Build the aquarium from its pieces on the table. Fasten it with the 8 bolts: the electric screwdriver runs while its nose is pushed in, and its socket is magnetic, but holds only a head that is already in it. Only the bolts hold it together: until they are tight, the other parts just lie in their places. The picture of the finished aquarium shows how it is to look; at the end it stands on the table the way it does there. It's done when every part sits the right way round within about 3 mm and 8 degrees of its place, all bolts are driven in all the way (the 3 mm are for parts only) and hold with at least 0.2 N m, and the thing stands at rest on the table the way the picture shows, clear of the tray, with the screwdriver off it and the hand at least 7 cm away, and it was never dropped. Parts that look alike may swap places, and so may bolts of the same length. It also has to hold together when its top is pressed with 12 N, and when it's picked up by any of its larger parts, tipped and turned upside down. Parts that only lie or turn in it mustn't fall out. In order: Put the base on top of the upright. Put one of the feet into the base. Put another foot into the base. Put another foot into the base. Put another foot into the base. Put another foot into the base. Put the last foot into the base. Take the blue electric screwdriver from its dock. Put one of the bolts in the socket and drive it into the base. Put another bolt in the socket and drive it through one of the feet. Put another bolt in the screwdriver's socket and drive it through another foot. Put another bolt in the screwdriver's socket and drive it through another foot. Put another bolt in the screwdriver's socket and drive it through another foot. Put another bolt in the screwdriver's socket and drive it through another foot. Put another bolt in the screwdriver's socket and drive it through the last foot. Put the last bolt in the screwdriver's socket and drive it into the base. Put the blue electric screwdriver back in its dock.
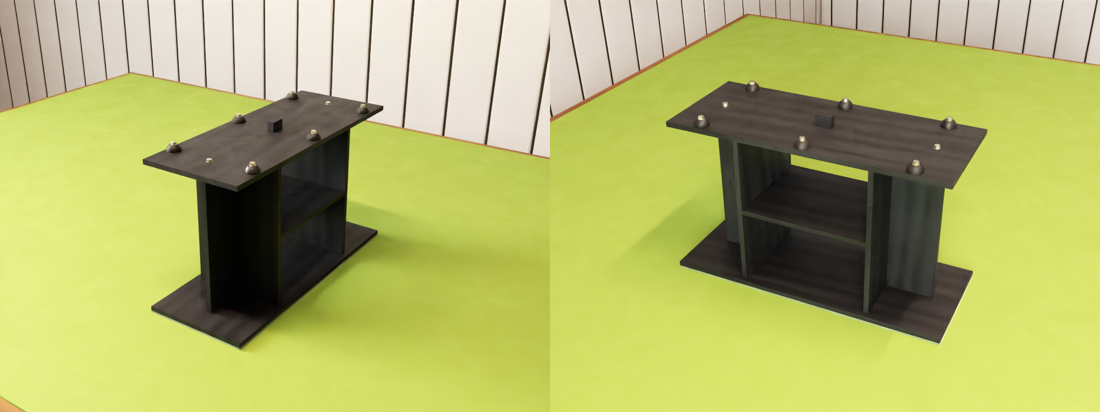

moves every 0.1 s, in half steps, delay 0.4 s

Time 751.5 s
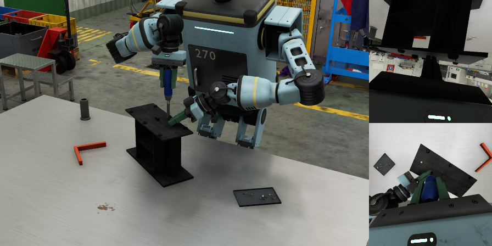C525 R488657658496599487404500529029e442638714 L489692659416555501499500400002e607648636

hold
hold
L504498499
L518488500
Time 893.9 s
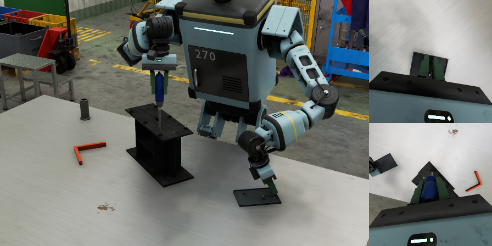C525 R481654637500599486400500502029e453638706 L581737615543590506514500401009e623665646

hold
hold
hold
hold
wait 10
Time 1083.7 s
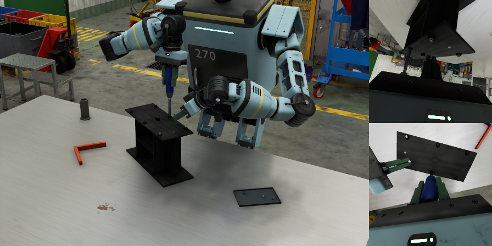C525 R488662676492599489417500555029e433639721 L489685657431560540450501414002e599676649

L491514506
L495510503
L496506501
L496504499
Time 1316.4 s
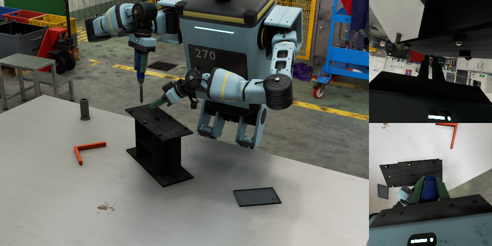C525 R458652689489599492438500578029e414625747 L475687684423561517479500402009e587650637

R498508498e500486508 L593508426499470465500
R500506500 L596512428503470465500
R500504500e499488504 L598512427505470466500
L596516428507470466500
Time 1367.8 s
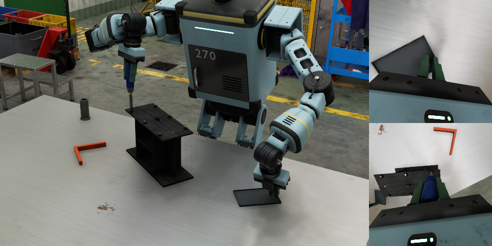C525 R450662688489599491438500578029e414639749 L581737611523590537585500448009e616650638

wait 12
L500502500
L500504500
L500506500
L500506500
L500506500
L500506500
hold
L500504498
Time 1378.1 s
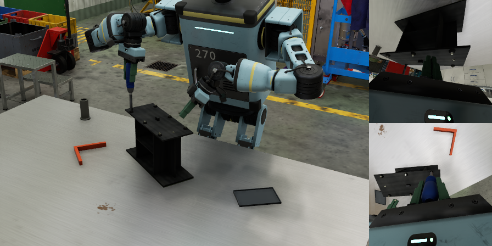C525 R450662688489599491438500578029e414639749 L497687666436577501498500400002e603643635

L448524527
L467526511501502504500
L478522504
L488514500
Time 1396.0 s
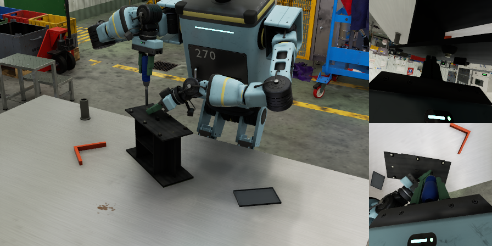C525 R466653684491599490421499561029e419632736 L467692685419555522473499404002e581655640

R498506500500468498500
R498502500500474498500
R500500502500486500500
R500500500
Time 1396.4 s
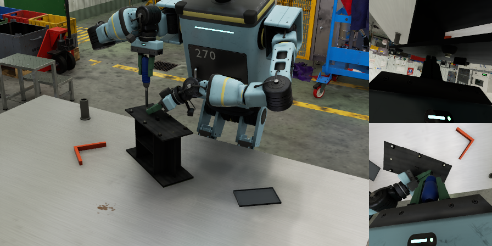C525 R466655683494599489409499541029e419633738 L467692685419555522473500404002e581655640

hold
R500502500500500500500
L500512498
hold
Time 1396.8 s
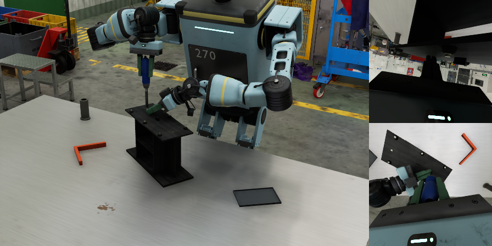C525 R466656684496599488404500530029e418634739 L467692685419555522473500404002e581655640

R500500498
R498502498
hold
hold
R500500500
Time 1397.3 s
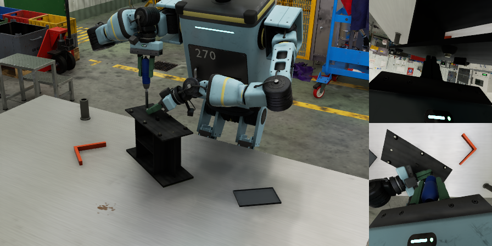C525 R466656684496599488404500530029e418634739 L467692685419555522473499404002e581655640

hold
R500502500
hold
R498502500
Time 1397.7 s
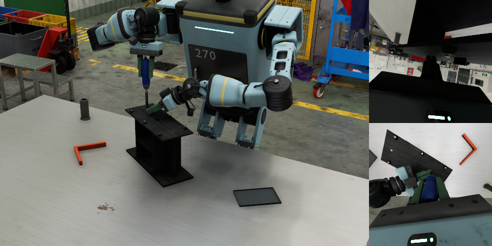C525 R466656684496599487404500530029e418635739 L467692685419555522473500404002e581655640

hold
hold
hold
hold
hold
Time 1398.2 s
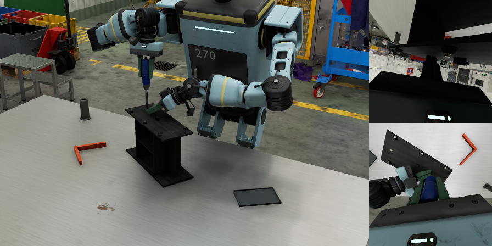C525 R466657684496599487404500529029e418635739 L467692685419555522473499404002e581655640

hold
hold
Re512532487 L500510498
hold
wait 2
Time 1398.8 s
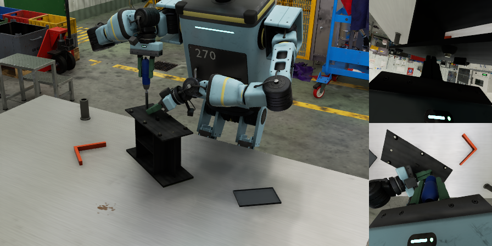C525 R466657684496599487404500530029e418635739 L467692685419555522473499404002e581655640

hold
hold
hold
hold
hold
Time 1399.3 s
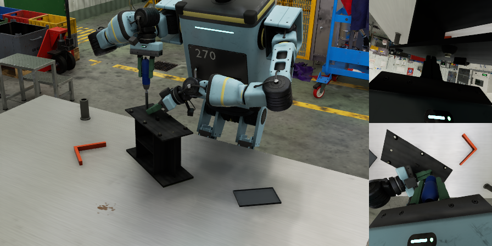C525 R466657684496599487404500530029e419639738 L467692685420555522473499404002e581655640

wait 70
L502506498
L500502498
L500500498
L500502498500500498514
L500500498500500500508
hold
R500490500e496484501
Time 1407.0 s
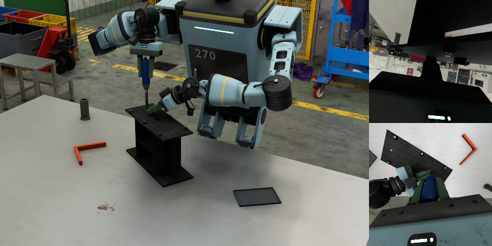C525 R466657684496599487404500529029e419639738 L467692685420556522473500404002e581654640

R500476502e493464504
R493474518e482452522
R485480538e471450547
R479494549e469460559
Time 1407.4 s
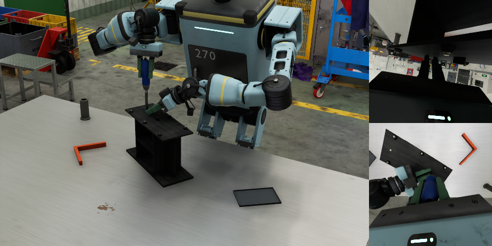C525 R466657684496599488404500529029e419639738 L467692684420556522473500404009e581654639

R479502549e473470560 L500502502
R486510533e481480547
R493514516
R499512506e495492515
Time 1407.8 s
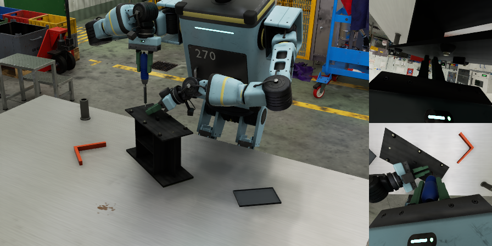C525 R464652689496599488404500530029e416630743 L467692684420556522473500404009e581654639

R498510502
R500504500e495486507
R500506500
Re499490504
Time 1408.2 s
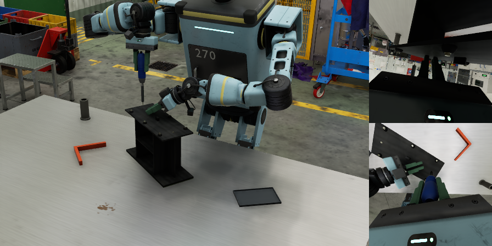C525 R462655695496599488404500529029e411625753 L467692684420556522473500404009e581654640

hold
hold
R500502502500500500500
hold
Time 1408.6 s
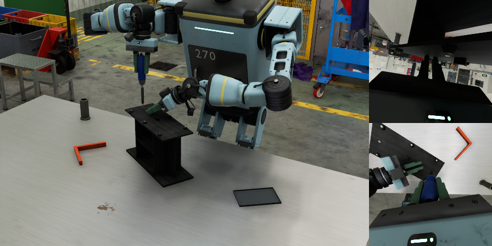C525 R462656695496599488404500529029e411623754 L468692684420556522473500404009e581654640

R500498500
hold
Re501510496
Re502530487
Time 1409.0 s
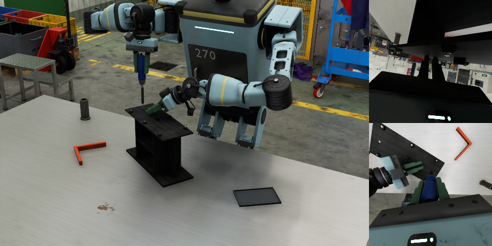C525 R462656695496599488404500529029e411623754 L467692684420556522473500404009e581654640

Re505546483
Re508552480
Re512550479
Re513548481
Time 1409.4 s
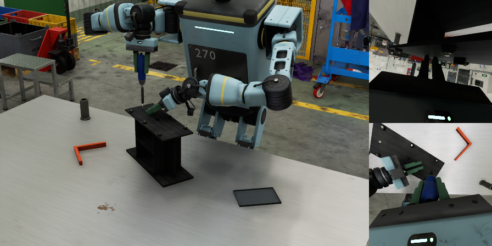C525 R461656695496599487404500529029e411624754 L467692684420556522473500404009e581654640

Re509534486
hold
hold
hold
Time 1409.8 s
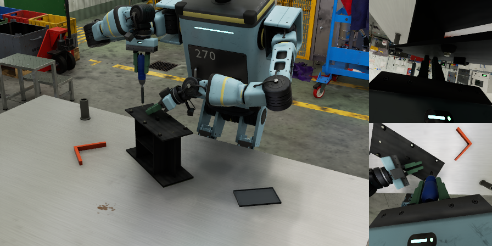C525 R461656695496599487404500529029e413637749 L467692684420556522473500404009e581654640

hold
hold
hold
hold
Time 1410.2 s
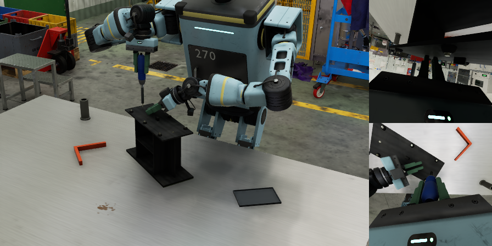C525 R462656695496599487404500529029e414638748 L467692684420556522473500404009e581654640

L500504500
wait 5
L500506500e498492498
hold
hold
L500508500
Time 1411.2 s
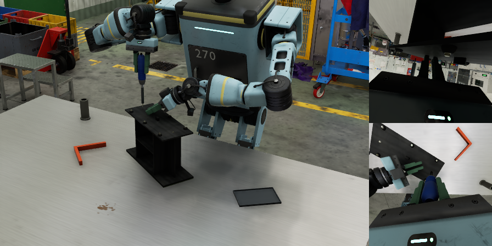C525 R462656695496599487404500529029e414638748 L467692684420556522473500404009e581654640

hold
hold
hold
hold
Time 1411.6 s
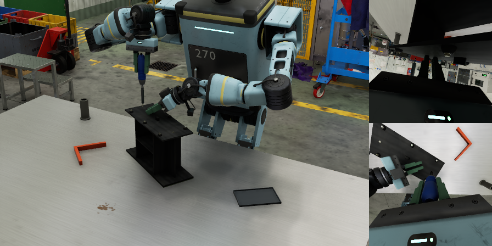C525 R462656695496599487404500529029e414638748 L467692684420555522473500404009e581653639

hold
hold
hold
hold
hold
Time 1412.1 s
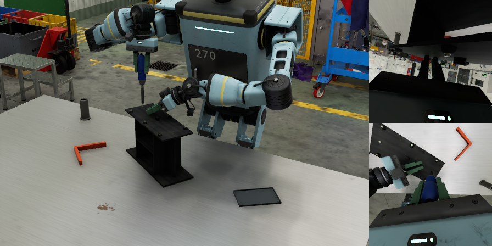C525 R462656695496599488404500529029e414638748 L467692684420555522473500404009e581653639

hold
hold
hold
hold
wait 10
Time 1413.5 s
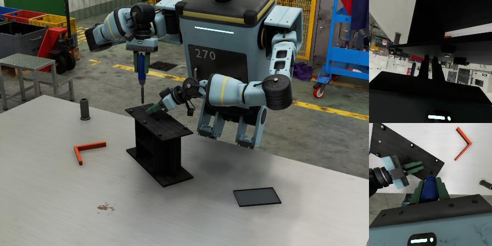C525 R462656695496599487404500529029e414638748 L467692684420555522473500404009e581653639

hold
hold
hold
hold
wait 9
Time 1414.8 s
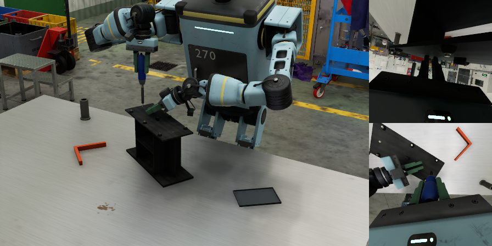C525 R462656695496599487404500529029e414638748 L467692684420555522473500404009e581653639

hold
hold
hold
hold
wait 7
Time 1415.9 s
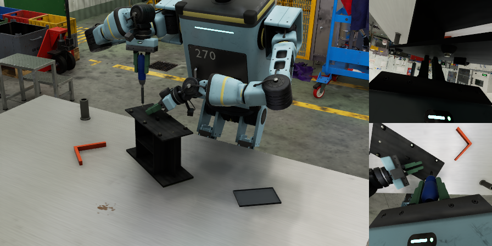C525 R462656695496599487404500529029e414638748 L467692684420555522473500404009e581653639

hold
hold
hold
hold
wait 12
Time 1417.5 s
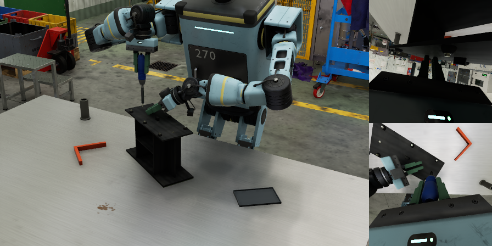C525 R462656695496599487404500529029e414638748 L467692684420555522473500404009e581653639

hold
hold
hold
hold
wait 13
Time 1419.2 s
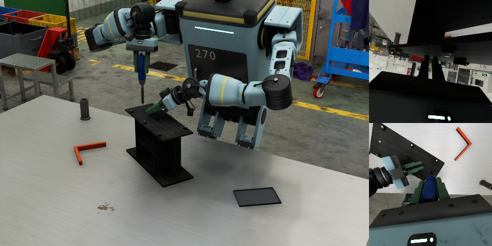C525 R462656695496599487404500529029e414638748 L467692684420555522473500404009e581653639

hold
hold
hold
hold
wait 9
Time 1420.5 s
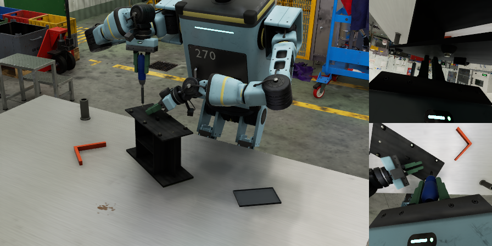C525 R462656695496599487404500529029e414638748 L467692684420555522473500404009e581653639

hold
hold
hold
hold
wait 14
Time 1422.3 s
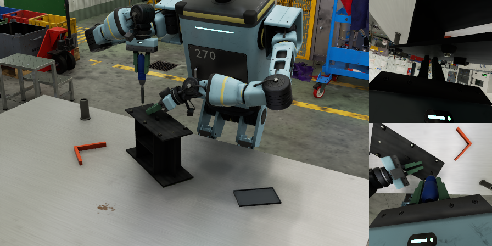C525 R462656695496599487404500529029e414638748 L467692684420555522473500404009e581653639

hold
hold
hold
hold
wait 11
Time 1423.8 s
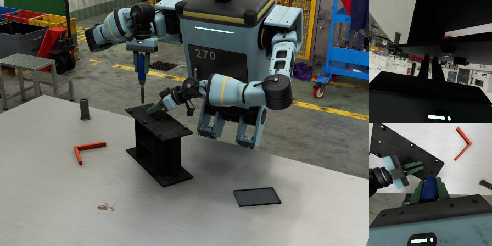C525 R462656695496599487404500529029e414638748 L467692684420555522473500404009e581653639

hold
hold
hold
hold
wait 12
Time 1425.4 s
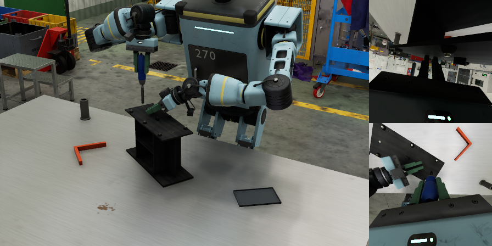C525 R462656695496599487404500529029e414638748 L467692684420555522473500404009e581653639

hold
hold
hold
hold
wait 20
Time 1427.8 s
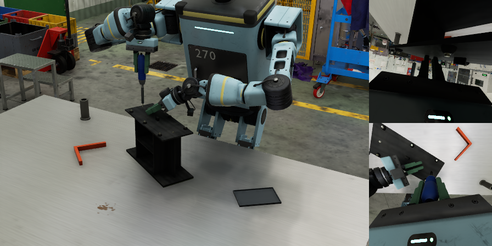C525 R462656695496599487404500529029e414638748 L467692684420555522473500404009e581653639

hold
hold
hold
hold
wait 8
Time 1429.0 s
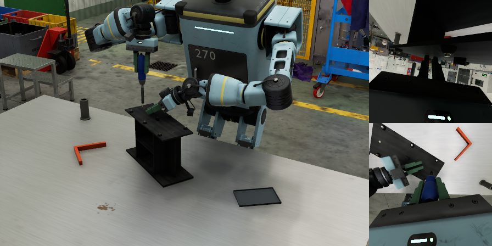C525 R462656695496599487404500529029e414638748 L467692684420555522473500404009e581653639

hold
hold
hold
hold
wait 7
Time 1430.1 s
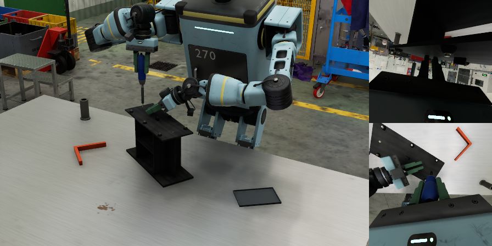C525 R462656695496599487404500529029e414638748 L467692684420555522473500404009e581653639

hold
hold
hold
hold
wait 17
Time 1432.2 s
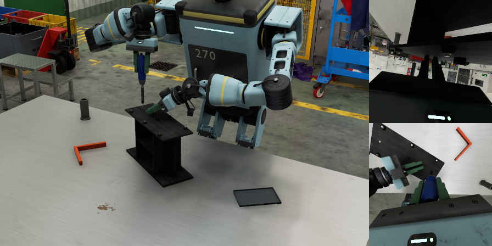C525 R462656695496599487404500529029e414638748 L467692684420555522473500404009e581653639

hold
hold
hold
hold
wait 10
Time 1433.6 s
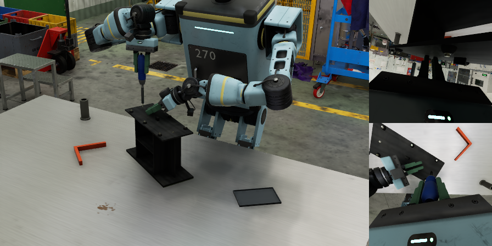C525 R462656695496599487404500529029e414638748 L467692684420555522473500404009e581653639

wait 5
R500500500
R500502500
hold
hold
R500500498
R500502498
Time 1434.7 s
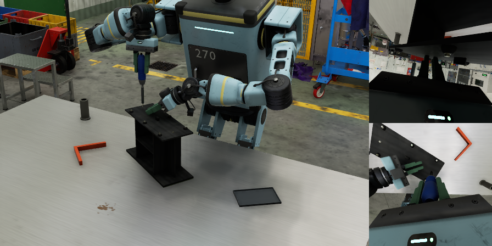C525 R462656695496599487404500529029e414638749 L467692684420555522473500404009e581653639

hold
hold
R498500500
R498502500
R500502500
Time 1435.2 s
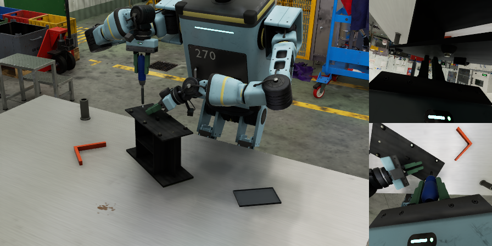C525 R462657695496599487404500529029e414639749 L467692684420555522473500404009e581653639

hold
hold
R500500500
R500502500
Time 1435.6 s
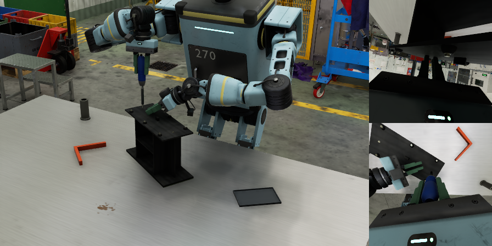C525 R462658695496599487404500529029e414639749 L467692684420555522473500404009e581653639

hold
hold
R500500498
R500502498
hold
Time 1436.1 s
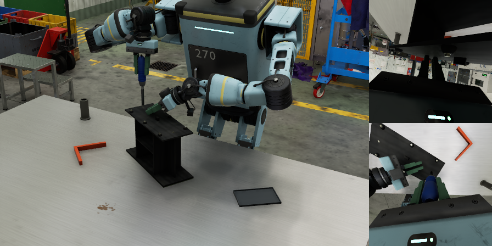C525 R462658695496599487404500529029e414639749 L467692684420555522473500404009e581653639

hold
R500500500
hold
R500502500
hold
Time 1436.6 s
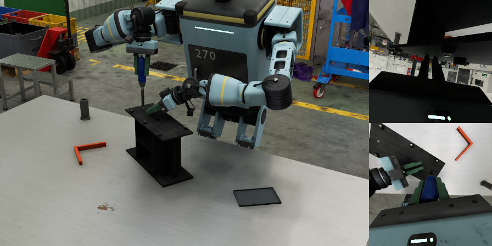C525 R462658695496599487404500529029e414639749 L467692684420555522473500404009e581653639

hold
R500500500
R500502500
hold
hold
